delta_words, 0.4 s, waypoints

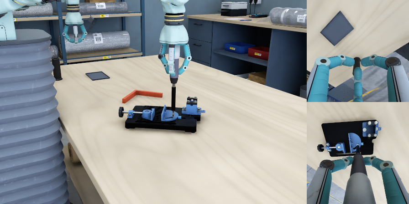R 65 245 971, 1 100 2, 73 1 -68, 21, tips 0 -19 146, 15 11 146, -15 7 145. L -388 240 1533, -1 100 0, 30 0 -95, 17, tips 0 16 133, 15 -9 133, -14 -8 133. Base. Camera 438, 0 34 94, 100 1 0

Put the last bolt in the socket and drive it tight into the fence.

R down 4 tipaway 0 close 14t501524487i469478474m526487482 L left 1 tipaway 0 close 1t500500500i500500500m500500500 B500500500
